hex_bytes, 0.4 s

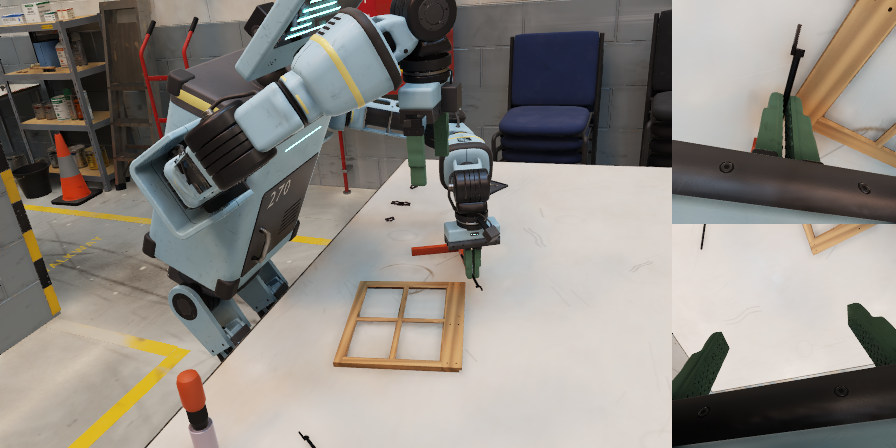R 104 303 835, 0 100 0, 41 0 91, 110. L 227 696 1179, 0 100 1, -100 0 -6, 5. Base. Camera 755, -5 42 91, 99 11 0

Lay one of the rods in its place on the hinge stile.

800800800800800800000A029F68C8800804AD9F4D800800800
